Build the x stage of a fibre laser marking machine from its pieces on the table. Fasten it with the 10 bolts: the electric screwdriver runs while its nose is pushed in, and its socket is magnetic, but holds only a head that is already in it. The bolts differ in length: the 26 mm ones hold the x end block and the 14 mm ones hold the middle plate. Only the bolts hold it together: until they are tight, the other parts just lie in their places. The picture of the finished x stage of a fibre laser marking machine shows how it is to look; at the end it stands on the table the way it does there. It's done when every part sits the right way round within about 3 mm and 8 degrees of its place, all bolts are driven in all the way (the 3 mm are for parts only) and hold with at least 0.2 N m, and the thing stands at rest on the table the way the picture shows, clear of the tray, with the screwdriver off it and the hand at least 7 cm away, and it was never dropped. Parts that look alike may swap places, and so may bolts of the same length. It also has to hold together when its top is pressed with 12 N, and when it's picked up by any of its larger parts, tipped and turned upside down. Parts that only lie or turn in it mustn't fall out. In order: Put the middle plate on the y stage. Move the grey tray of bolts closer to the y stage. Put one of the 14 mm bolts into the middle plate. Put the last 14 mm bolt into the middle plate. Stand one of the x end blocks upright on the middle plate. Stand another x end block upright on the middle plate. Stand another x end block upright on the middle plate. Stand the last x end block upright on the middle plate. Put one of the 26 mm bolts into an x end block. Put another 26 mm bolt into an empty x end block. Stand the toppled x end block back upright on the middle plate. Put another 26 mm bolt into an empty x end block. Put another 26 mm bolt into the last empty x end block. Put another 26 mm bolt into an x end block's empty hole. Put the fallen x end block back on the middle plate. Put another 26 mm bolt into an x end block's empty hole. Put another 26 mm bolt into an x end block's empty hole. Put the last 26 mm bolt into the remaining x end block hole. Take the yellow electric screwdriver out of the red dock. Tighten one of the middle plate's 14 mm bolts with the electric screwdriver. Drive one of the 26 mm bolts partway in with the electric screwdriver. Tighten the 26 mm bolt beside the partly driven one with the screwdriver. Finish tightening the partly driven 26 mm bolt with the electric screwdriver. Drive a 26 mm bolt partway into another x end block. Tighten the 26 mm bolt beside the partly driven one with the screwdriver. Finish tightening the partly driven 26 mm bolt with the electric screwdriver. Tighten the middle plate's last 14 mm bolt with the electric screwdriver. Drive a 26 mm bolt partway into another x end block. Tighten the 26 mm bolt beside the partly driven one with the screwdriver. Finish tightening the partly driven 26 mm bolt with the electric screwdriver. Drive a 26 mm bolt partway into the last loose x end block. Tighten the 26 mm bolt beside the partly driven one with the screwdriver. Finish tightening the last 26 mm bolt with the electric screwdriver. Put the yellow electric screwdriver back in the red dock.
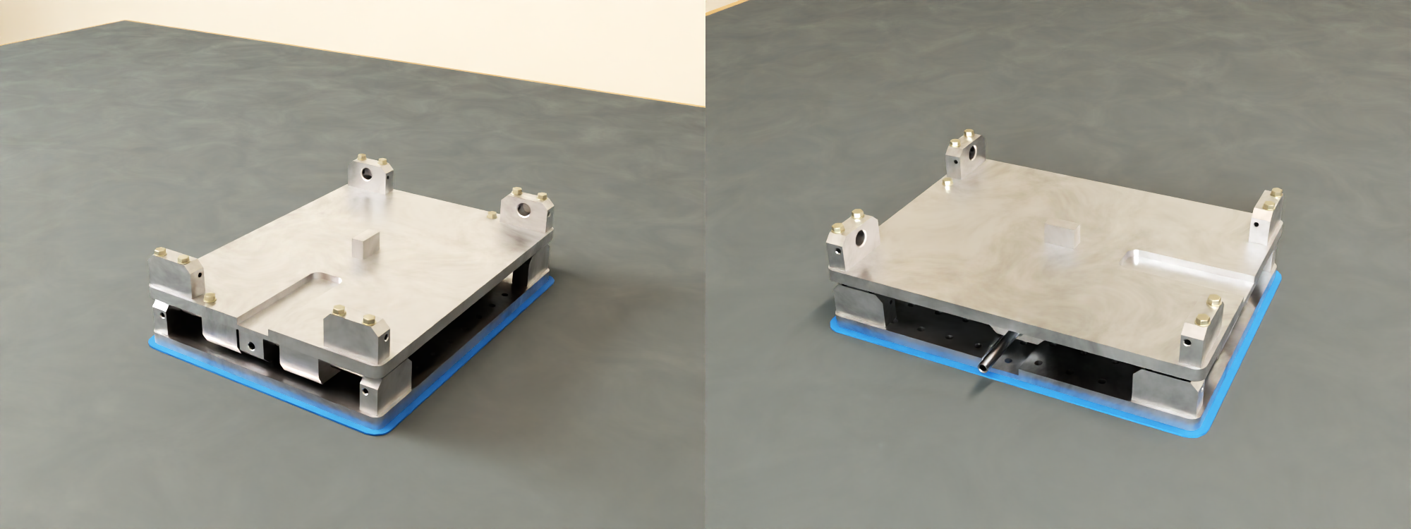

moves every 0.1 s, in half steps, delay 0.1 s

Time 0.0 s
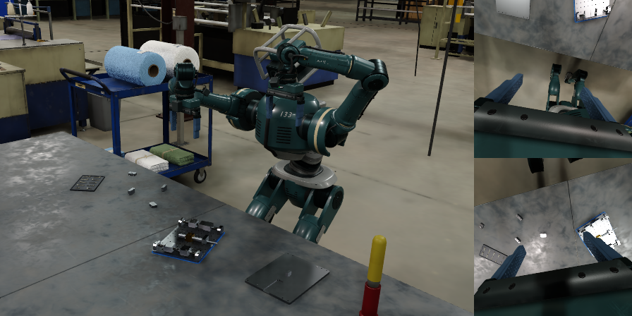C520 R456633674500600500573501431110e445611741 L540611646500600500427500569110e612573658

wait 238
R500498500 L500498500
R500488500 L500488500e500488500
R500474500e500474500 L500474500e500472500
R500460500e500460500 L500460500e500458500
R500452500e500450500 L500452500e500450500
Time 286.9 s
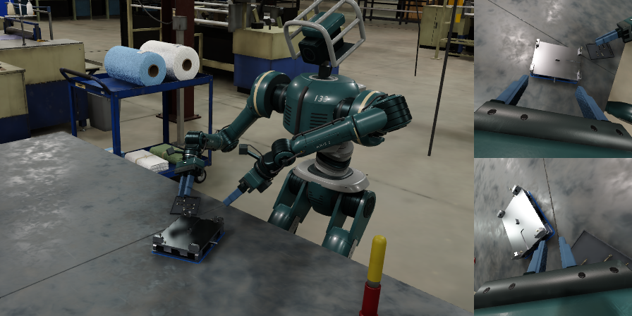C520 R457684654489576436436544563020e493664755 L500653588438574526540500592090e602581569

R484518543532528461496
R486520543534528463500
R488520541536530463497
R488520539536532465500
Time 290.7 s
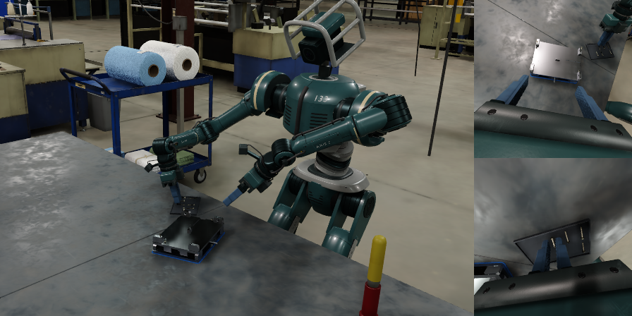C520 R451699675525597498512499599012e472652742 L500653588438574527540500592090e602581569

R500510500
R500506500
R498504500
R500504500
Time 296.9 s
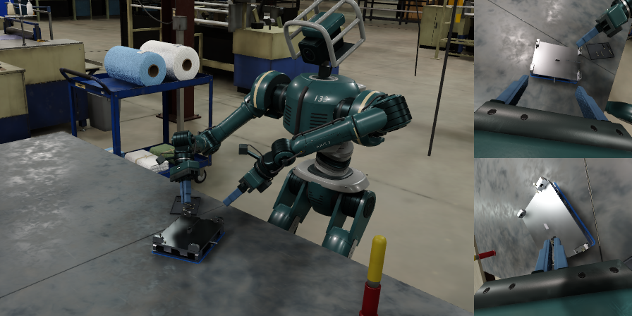C520 R463677623510577437433552553006e475659726 L500653588438574526540500592090e602581569

R526488398461474544500
R526492398463478547500
R526498402465480547500
R524504406467482547500
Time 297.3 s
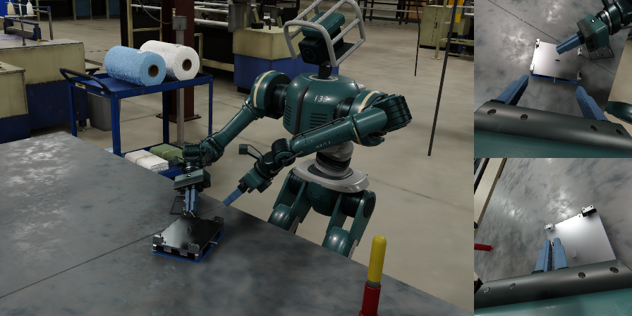C520 R469674600502559419410537525006e479663715 L500653588438574526540500592090e602581569

R520514420469486545500
R517524433474490542500
R511530455481494530500
R507530475488496519500
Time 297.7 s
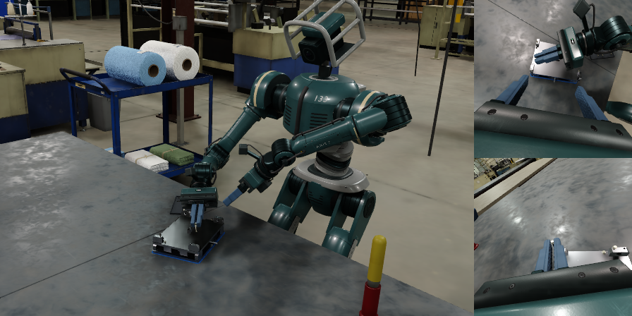C520 R473676582496539408401508508006e485666706 L500653588438574526540500592090e602581569

R501524490495498510500
R500514498
R500506500
R500504500
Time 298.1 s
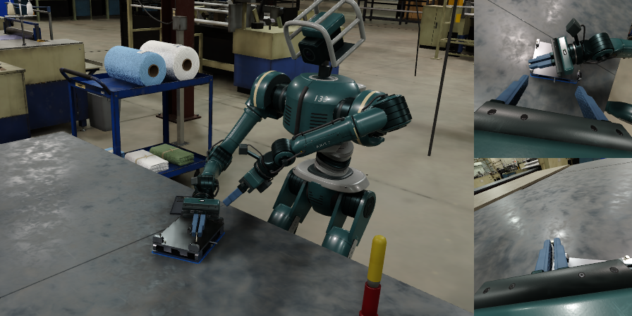C520 R474680579494533406400499506006e486667705 L500653588438574526540500592090e602581569

hold
hold
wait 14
R500502500
R498504500500500498500
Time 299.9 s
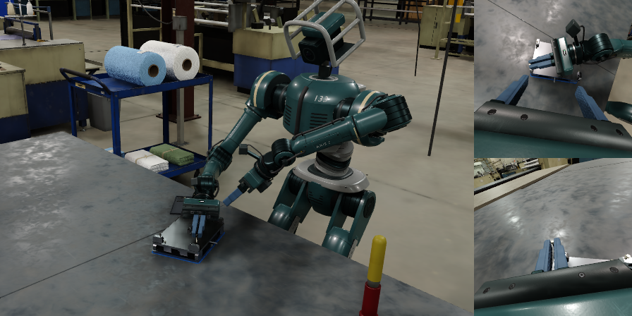C520 R474681579494533406400500506006e486667705 L500653588438574527540500592090e602581569

R498506500500500496500
R498508500500500496500
R500508500498500496500
R500506500
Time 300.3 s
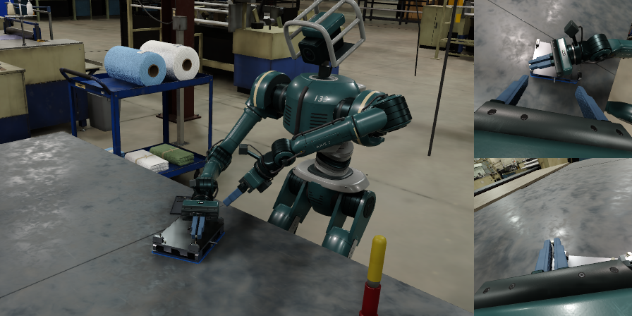C520 R474683578495533406400502506006e486666705 L500653588438574527540500592090e602581569

R500506500500500500500
R500506500
R500504500
R500504500
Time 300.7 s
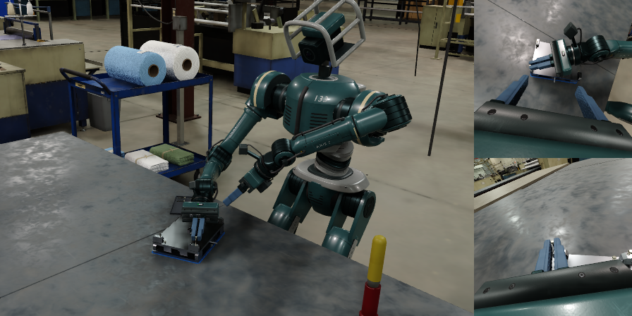C520 R474684579495533406400503506006e486666705 L500653588438574527540500592090e602581569

R500506500
R500508500
R500510500
R500510502
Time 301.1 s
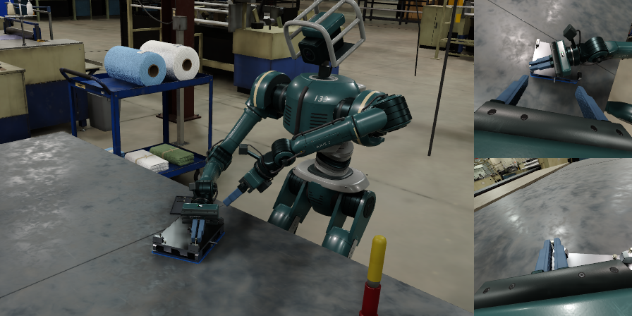C520 R474685579495533406400503506006e486667705 L500653588438574527540500592090e602581569

R500508502
hold
R500502500
hold
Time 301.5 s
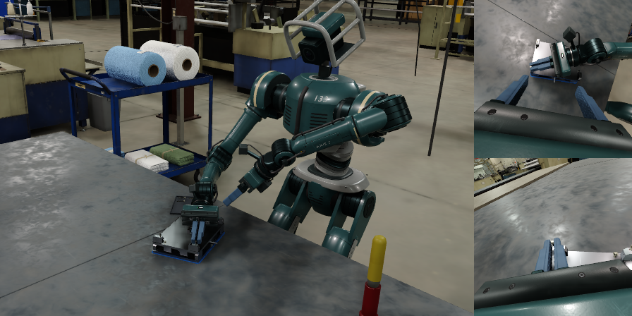C520 R474687579495533406400503506006e486667705 L500653588438574527540500592090e602581569

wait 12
R500500500500500500515
R500500500500500500511
hold
hold
